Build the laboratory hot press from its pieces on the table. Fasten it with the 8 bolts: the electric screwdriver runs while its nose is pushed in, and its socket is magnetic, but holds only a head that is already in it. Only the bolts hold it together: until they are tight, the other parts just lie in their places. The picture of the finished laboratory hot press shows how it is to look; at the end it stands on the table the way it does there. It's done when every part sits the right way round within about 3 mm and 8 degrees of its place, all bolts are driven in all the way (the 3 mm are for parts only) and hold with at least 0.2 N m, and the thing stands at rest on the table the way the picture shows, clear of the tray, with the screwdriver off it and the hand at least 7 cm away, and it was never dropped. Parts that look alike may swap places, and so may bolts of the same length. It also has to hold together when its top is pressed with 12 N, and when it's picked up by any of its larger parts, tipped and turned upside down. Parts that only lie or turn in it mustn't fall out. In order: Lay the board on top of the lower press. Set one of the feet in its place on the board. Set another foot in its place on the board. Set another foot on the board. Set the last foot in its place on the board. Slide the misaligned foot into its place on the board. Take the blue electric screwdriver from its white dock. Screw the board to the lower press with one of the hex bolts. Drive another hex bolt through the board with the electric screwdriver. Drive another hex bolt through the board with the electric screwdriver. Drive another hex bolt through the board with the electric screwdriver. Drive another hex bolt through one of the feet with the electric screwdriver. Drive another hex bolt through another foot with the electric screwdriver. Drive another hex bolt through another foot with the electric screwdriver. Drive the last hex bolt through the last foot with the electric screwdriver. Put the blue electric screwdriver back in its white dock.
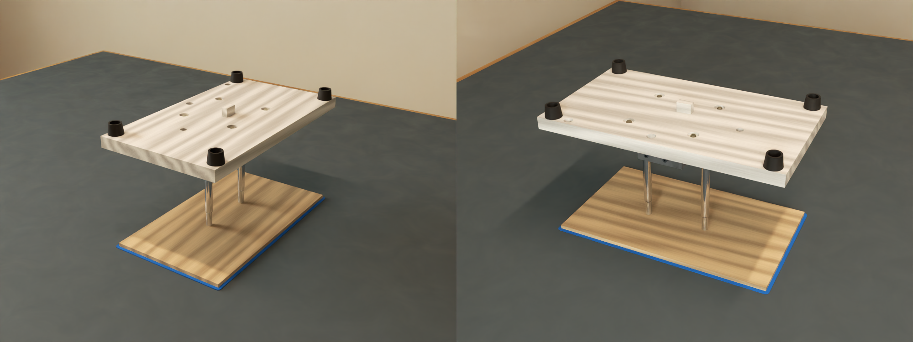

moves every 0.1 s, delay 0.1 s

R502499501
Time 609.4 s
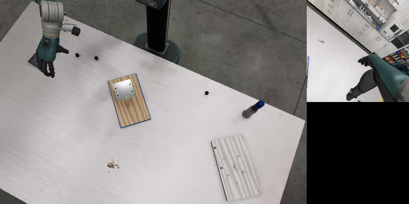C572 R405737369500600500456500410096t515488623i521606624m504606625r487607622l472604602e383730456

hold
hold
hold
hold
R501500500
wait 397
B500502500
B500507500
B500515500
B500523500
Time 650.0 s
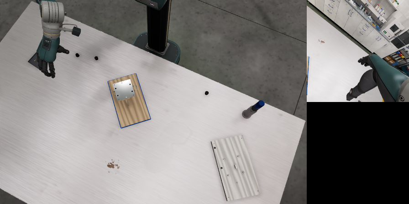C572 R407737368501600500456500410096t515488623i521606624m504606625r487607622l472604602e385730455

B500530500
B500536500
B500542500
R501499501 B500548500
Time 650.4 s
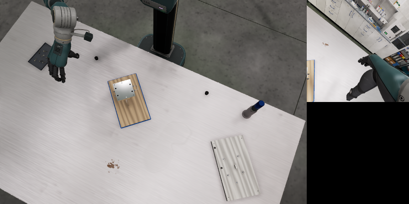C572 R420737362500600500456500410096t515488623i521606624m504606625r487607622l472604602e398729448

B500554500
B499559500
B499563500
B500566500
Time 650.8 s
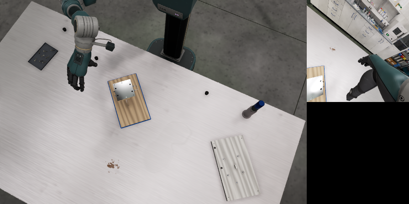C572 R442737351500600500456500410096t515488623i521606624m504606625r487607622l472604602e420729438

B500569500
B500572500
B500575500
B500576499
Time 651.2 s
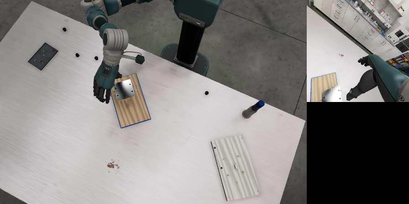C572 R468737338500600500456500410096t515488623i521606624m504606625r487607622l472604602e446729425

B500576499
B499575500
B499575500
B500573500
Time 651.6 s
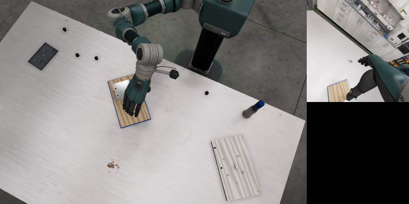C572 R497737325500600500456500410096t515488623i521606624m504606625r487607622l472604602e475730412

B500571500
B500568500
B500564500
B500560500
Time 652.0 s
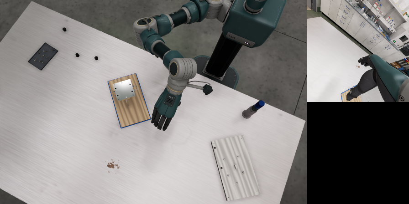C572 R523737312500600500456500410096t515488623i521606624m504606625r487607622l472604602e500730399

B500555500
B499550500
B500544500
B500538500
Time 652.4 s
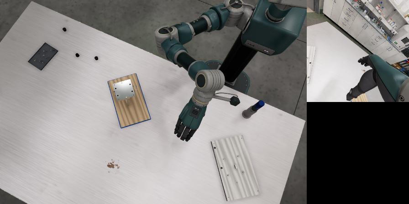C572 R542737303500600500456500410096t515488623i521606624m504606625r487607622l472604602e520730390

B500532499
B500525500
B500518500
B500510500
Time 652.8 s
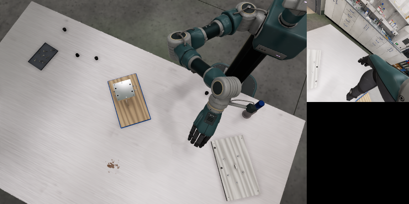C572 R552737298500600500456500410096t515488623i521606624m504606625r487607622l472604602e530730385

hold
hold
hold
hold
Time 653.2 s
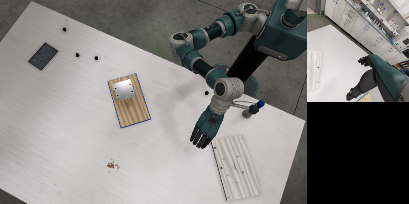C572 R552737298500600500456500410096t515488623i521606624m504606625r487607622l472604602e530730385

hold
hold
hold
hold
hold
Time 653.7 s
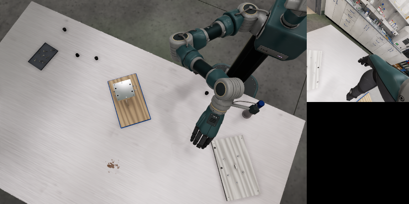C572 R553737298500600500456500410096t515488623i521606624m504606625r487607622l472604602e531729385

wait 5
Rr500499500
Ri501500500m501500500r500480501l501492504
Ri502500500m502500500r501448487l503463506
Rr502436457l507439486
Ri502500500r502456447l507444457
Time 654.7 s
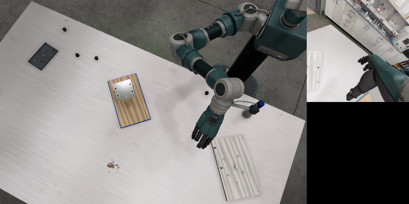C572 R553737298500600500456500410096t515488623i523605624m506606625r488556609l474567608e531730385

Rr502484459l505472452
Rr501498485l501496470
Rr500500498l500501493
Rr500500498l500500498
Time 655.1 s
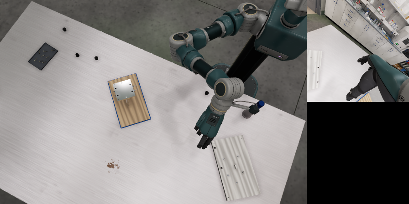C572 R553737298500600500456500410096t515488623i524605624m506606625r490540569l479539561e531729385

Rr500500498l500500498
Rl500500498
Rr500500498
hold
R502500500
R504500499499500499500
R507501497499499497500
R511502494498499496500
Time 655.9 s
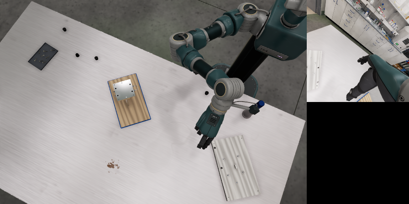C572 R553737298501600499456500410096t515488623i524605624m506606625r490540566l479539560e531730384

R514503492497499495500e501501498
R518503490497498493500
R520503489496498491500e501501498
R524504486495498488500
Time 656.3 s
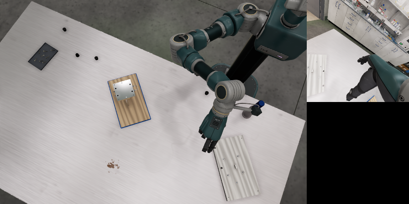C572 R559738294510599496458500409096t515488623i524605624m506606625r490540566l479539560e532730383

R527504485495499487500e502503497
R530504484495499485500e503502496
R534502484495499483500e503503495
R537502484495498480500e503505494
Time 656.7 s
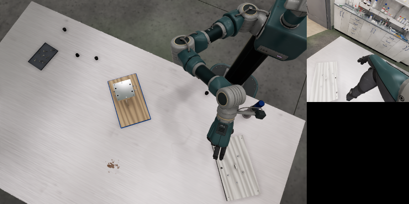C572 R571740287530595489460502408096t515488623i524605624m506606625r490540566l479539560e533731381

R539500484495499478500e503506494
R540499484495500476500e504507494
R542496484496501473500e505507493
R542493484497501471500e505507492
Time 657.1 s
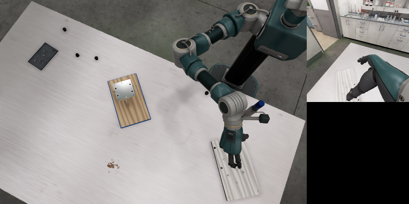C572 R588740279558580484463508407096t515488623i524605624m506606625r490540566l479539560e535734378

R542488484498502469500e505506491
R541487485499503467500e506507491
R538486485500504465500e506509492
R532484484502504463500e507510491
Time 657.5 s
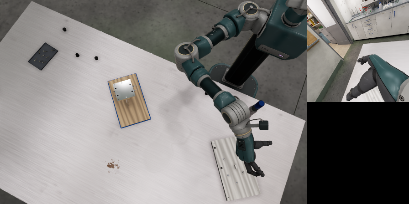C572 R606734272587546480467522408096t515488623i524605624m506606625r490540566l479539560e537736374

R528479484503505460500e508508491
R522479483505506458500e508509491
R517477484508507455500e508507491
R509474484513507452500e508504491
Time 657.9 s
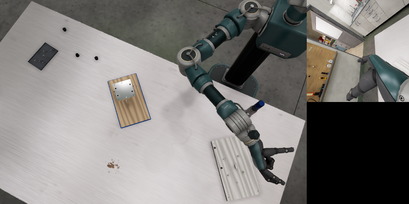C572 R617723265596492473479543412096t515488623i524605624m506606625r490540566l479539560e540739371

R503470488517505453500e506496493
R499471492519503458500e504489496
R497472496520501462500
R497473498521499464500e502482501
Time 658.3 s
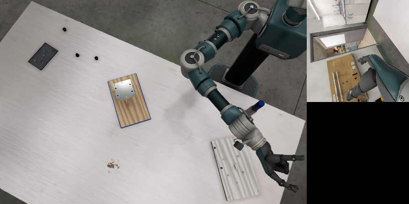C572 R616709259572444459511567427096t515488623i524605624m506606625r490540566l479539560e542734369

R495478498523498465500
R494478498523499465500
R493484497524499465500e503482504
R492485497524500465500e505481505
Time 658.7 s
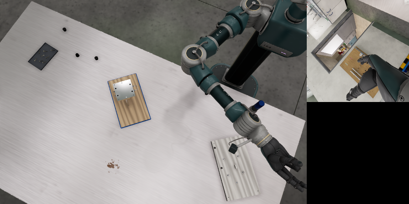C572 R612700257539431439549572451096t515488623i524605624m506606625r490540566l479539560e541725370

R491489496525501465500
R491490497525501465500e505479507
R491494498526502464500
R491500499527503464500e504481507
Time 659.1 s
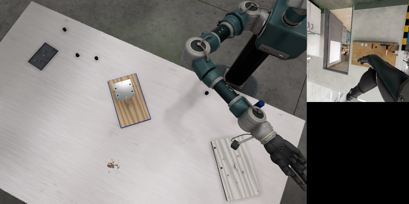C572 R606697254506446416582551472096t515488623i524605624m506606625r490540566l479539560e543716373

R492500501526503465500
R493505503527504464500
R492506504527506464500
R490511504527509465500e504481508
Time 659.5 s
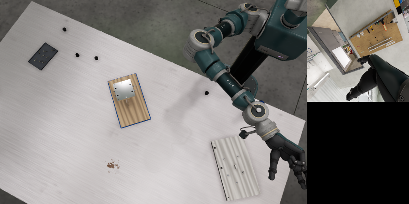C572 R601699254482484403597512480096t515488623i524605624m506606625r490540566l479539560e544707376

R482518501528514466500
R469529499530522468500
R458538499531530472500e508487500
R456541503530534475500
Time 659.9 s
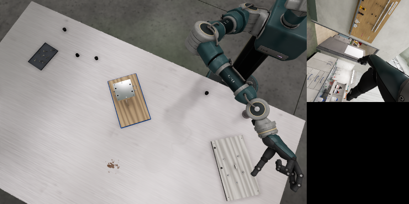C572 R590710255463536415586479454096t515488623i524605624m506606625r490540566l479539560e546701378

R464536506527535475500
R479528508522535473500
R493519507515534472500
R502511505509532473500
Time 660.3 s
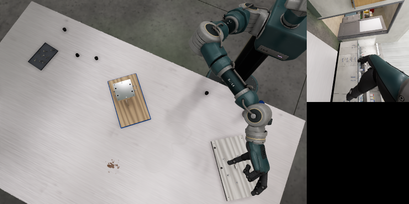C572 R576726259453578457542477412096t515488623i524605624m506606625r490540566l479539560e551700373

R506508503506531475500
R508506503504530477500e516506483
R510505503503529479500
R509505504502529480500
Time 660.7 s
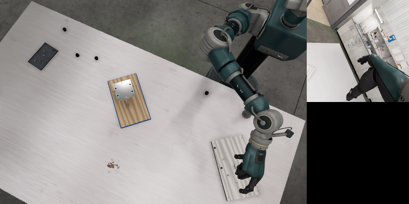C572 R578730261472594481492478403096t515488623i524605624m506606625r490540566l479539560e557701367

R509504504501528482500e514506486
R509505504501527483500
R508505504501526485500
R508504505500526487500e513507488
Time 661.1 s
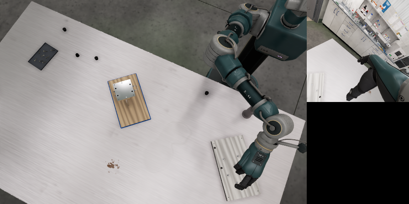C572 R582733263492599490450487414096t515488623i524605624m506606625r490540566l479539560e563703363

R508504506500525488500
R508504506501523489500
R507504506501521490500
R507503506500520492500e510506491
